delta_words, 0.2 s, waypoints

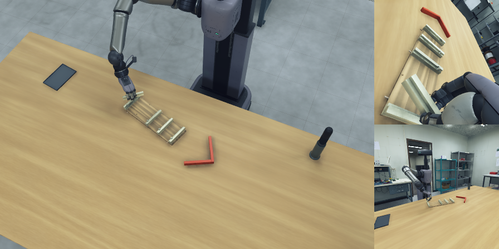R -274 1483 1094, 0 100 0, 47 0 -89, 10, tips 12 26 105, 17 50 106, 3 48 105, -11 45 103. Base. Camera 1552, -1 85 53, 100 1 0

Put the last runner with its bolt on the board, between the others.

R right 19 down 4 near 23 tipnear 1 ccw 12 close 10t500512497i500493498m500497499r501498500 B500500500
